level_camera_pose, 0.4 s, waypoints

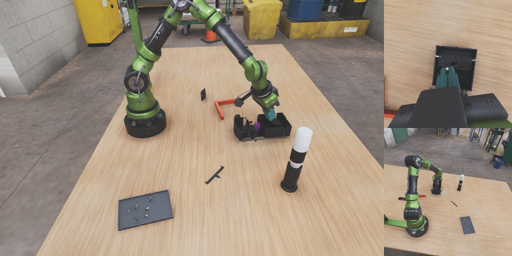R 267 508 737, 38 91 17, 35 3 -94, 6. Camera 579, -3 60 80, 100 5 0
R567627434538591517535503406006

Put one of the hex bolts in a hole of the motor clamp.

R568631437539591516537501407000
